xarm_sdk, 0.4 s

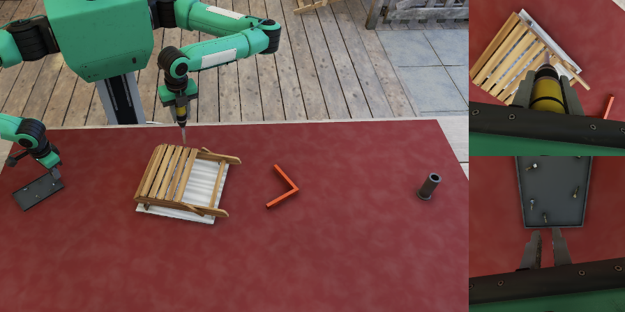R 404 -316 46, -1 1 -100, -88 -47 1, 16. L 508 130 243, 0 0 -100, 2 100 0, 34. Base. Camera 1401 -94 1136, -58 27 -77, 41 91 1
right.set_servo_cartesian([403.8, -315.8, 46.0, 179.7, 0.5, -62.1])
right.set_gripper_position(124)
left.set_servo_cartesian([507.7, 129.9, 243.4, 180.0, 0.0, 178.8])
left.set_gripper_position(261)
base.move(0.0, 0.0, 0.0)

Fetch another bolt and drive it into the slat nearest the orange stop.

right.set_servo_cartesian([402.8, -315.9, 39.1, 179.6, 0.2, -62.4])
left.set_servo_cartesian([507.4, 130.3, 243.8, 180.1, 0.0, 178.7])
left.set_gripper_position(2)
base.move(-0.1, -0.1, 0.0)
